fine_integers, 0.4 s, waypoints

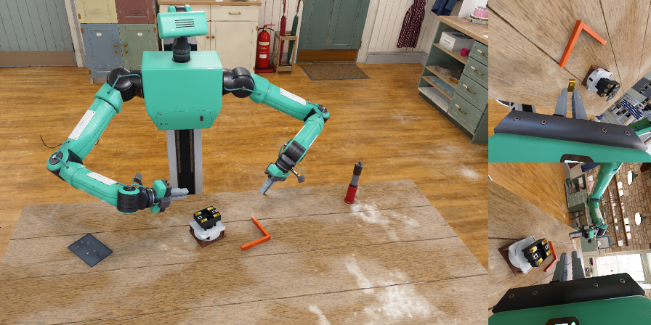R 543 -23 244, -42 86 -29, -4 30 95, 9. L 438 300 142, 11 -57 -82, 53 -66 53, 10. Base. Camera 1636 -33 1166, -80 16 -58, 16 99 5
54315,-2266,24439,3999,-22541,-16402,917,43818,30016,14194,24134,7502,-821,1000,0,0,0

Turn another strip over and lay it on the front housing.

55528,5450,24811,4347,-19433,-19993,958,46021,26129,17346,23284,388,1905,749,3,-4,-3
